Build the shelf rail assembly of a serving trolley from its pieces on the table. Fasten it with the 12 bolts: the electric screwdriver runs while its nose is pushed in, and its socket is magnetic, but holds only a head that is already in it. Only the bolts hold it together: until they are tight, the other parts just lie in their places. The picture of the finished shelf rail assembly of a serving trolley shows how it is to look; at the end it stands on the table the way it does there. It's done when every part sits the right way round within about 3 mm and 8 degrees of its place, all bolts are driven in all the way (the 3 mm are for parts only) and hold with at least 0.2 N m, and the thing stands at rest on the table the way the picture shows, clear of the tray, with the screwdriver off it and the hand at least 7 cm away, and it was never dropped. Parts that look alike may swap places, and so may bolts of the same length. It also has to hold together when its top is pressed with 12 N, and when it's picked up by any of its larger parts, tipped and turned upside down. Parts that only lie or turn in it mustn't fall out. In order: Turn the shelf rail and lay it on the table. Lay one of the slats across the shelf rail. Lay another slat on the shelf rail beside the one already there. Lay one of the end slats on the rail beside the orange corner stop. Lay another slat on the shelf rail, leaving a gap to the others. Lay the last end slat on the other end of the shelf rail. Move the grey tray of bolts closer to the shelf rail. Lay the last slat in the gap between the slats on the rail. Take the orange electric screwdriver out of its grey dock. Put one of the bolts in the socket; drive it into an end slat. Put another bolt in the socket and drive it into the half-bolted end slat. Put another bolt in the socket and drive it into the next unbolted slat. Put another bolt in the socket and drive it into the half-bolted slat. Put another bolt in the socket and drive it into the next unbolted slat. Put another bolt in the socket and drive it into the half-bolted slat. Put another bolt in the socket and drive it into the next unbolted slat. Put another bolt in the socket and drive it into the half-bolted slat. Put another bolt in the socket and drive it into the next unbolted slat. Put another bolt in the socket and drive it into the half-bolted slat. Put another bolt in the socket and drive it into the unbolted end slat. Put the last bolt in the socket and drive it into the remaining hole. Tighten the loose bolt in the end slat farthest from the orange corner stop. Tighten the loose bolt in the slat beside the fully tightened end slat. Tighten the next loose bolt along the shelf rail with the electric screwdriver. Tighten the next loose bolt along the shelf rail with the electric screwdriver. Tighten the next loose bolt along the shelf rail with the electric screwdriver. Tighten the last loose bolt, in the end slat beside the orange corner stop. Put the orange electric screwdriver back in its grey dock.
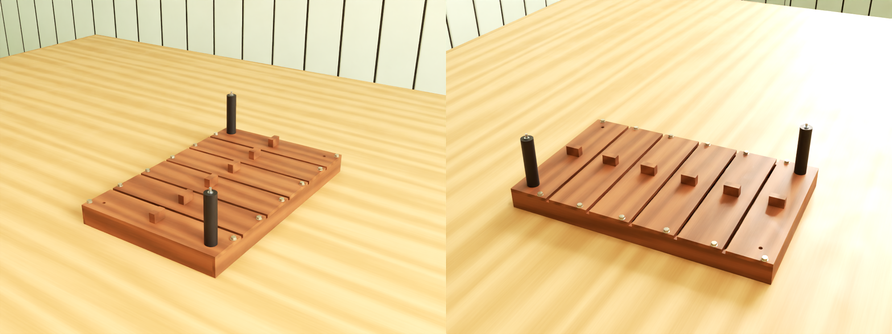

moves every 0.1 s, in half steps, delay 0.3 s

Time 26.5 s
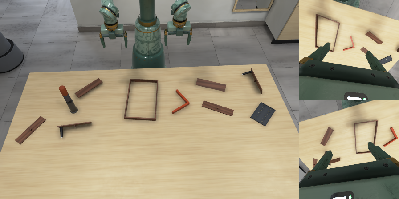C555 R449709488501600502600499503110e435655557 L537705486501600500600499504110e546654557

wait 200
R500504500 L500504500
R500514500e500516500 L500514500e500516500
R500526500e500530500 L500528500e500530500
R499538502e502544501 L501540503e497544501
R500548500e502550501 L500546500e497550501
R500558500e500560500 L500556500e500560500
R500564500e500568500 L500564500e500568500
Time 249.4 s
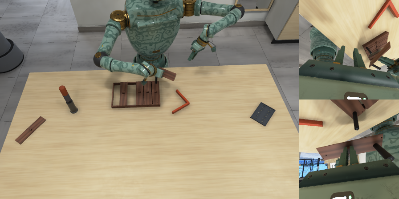C555 R514761485542573555414511551007e425731486 L564758510463592488438466429026e637711569

R409504475452434485500 L600524535508500473500
R409504475455430489500 L596522534508500475500
R409504475458428492500 L588520528507500477500
R406508476461428495500 L567514520505500481500
R406518476462430498500 L544508515503500486500
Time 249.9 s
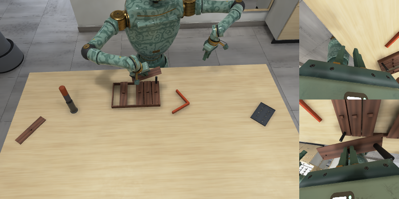C555 R490760479530588537408537486007e409722492 L591766519486599495433487427026e640711583

R409532479466432499500 L522504509
R417544480471434503500
R423556478474436507500
R424566474476436508500
R430566477477440508500
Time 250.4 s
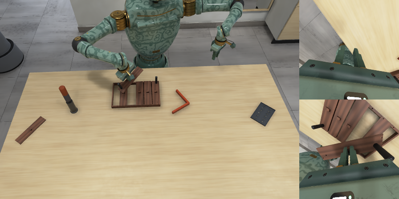C555 R467764473516597518441524423007e395717502 L606769524499600499432498427026e641712590

R439558480482446508500
R454542486486460507500
R468526494491476505500
R484512498495488502500
hold
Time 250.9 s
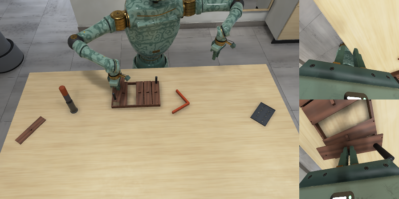C555 R447781468504600503491503400007e388719510 L606769524499600499432499427026e641712590

hold
R499498502
hold
hold
hold
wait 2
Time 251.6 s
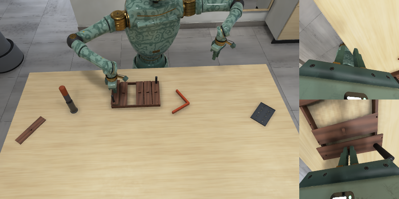C555 R443785468502600499503499400007e386720512 L606769524499600499432499427026e641712590

hold
R499500502
R501504503
R499508504
R499512502
R497516501
R497518503
R497516503
R499512504
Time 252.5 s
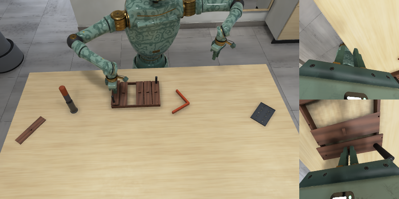C555 R443787468502600499503499400007e386721512 L606769524499600499432499427026e641712590

R499506502
R500504500
R500502500
hold
hold
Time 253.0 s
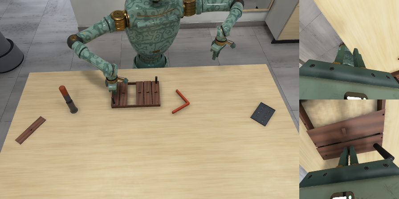C555 R442791468502600499503499400007e386722512 L606769524499600499432499427026e641712590

hold
hold
R500502500
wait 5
R502498501
R502496501
R501496498500498500500
R500496500
R500498500
R500502500
R500504500
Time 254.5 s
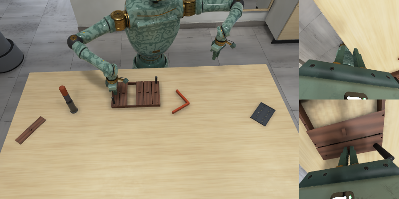C555 R442790468501600499503499400007e386722512 L606770524499600499432499427026e641712590

hold
R499502502
hold
hold
hold
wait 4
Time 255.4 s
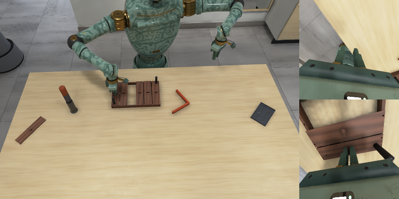C555 R442791468501600499504499400007e386722512 L606769524499600499432499427026e641712590

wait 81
R497502501500500500515 L504500495500504500500
L510502487500512500500e498490488
R500498500 L521506474500524500540
R500494500 L534512458500536500540
R500484500 L546520443500550500540
R499474502 L552524428500562500540
R499468502 L555524421498568499535
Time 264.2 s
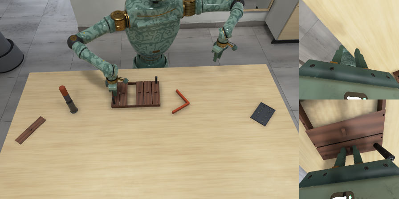C555 R442791468501600499503499400022e386722512 L609770520499600499423499436050e641711588

R499466502 L559526422498568499500
R499466502 L561526423498566499500
R499472502 L561524421498568499500
R499482502 L558522424498566499500
L552518434496558499500
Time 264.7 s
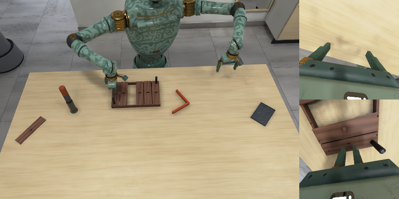C555 R442783468501600499504499400022e385720513 L623777502498600500401498488110e638710574

L541514452497544497500
L528510466499530497500
L517506479498518499500
L508504490498508499500
L503500499
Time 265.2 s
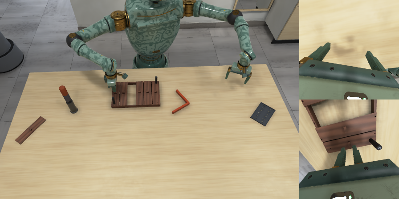C555 R442780468501600499504499400022e385719513 L636782486498600501408498538110e631713557

hold
hold
hold
R500498500 B500501499
B503506497
B507513492
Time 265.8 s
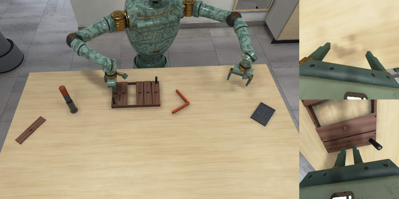C555 R442781468501600499504499400022e385720513 L637783484499600500410499543110e629714553

B512520487
B516527483
B519532481
B520535479
B520535478
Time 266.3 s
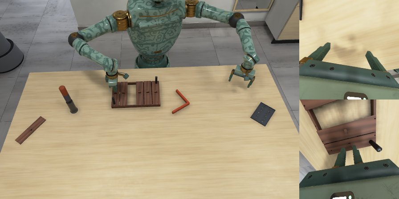C555 R445780468501600499501499400022e389719514 L640783480499600500411499545110e634714549

B520534478
B518530481
B515525484
B510519489
B506511494
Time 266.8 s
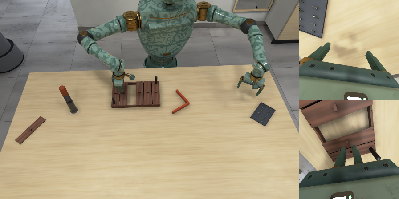C555 R454780468501600499494499400022e402719518 L650783464499600500414499552110e649714534

B503506496
B505511494
B509521488
B513531482
B517539477
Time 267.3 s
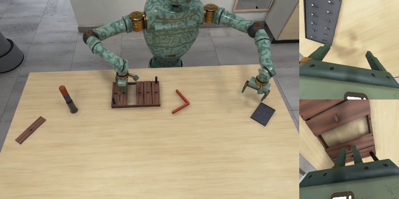C555 R459780467501600499490499401022e408719519 L655783456499600500416499555110e656714526

B519543475
B519543475
B517539477
B514532481
B510523487
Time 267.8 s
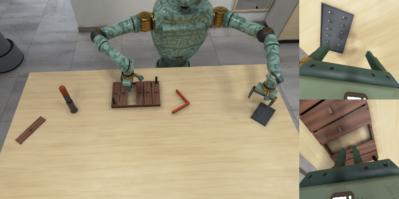C555 R468780467501600499483499401022e421719523 L663783443499600500420499560110e669714513

B505512493
hold
R497500503
hold
hold
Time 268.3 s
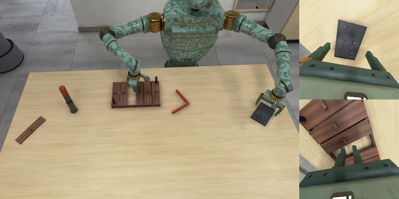C555 R476780467501600499477499403022e433719525 L669783432498600501424498565110e679714501

hold
hold
hold
hold
hold
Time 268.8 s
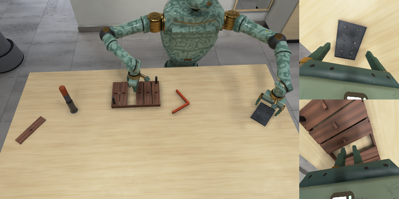C555 R476781467501600499477499403022e433720525 L669783432499600500424499565110e679714501

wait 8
L499502502
L499508502
L502520501
L506534502
L506542502
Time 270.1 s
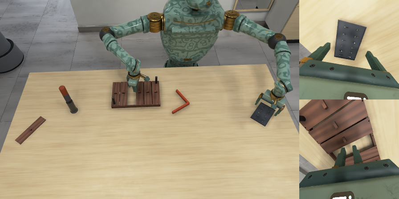C555 R476780467501600499477499403022e433719525 L668784432499600500424499565110e679714501

L504542501
L502536501
L502526501
L502516501
L501508503
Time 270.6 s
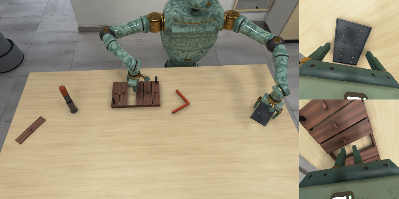C555 R476780467501600499477499403022e433720525 L670793432499600501424498565110e678719500

L501504503
hold
hold
L500498500500500500460
L500498500500500500460
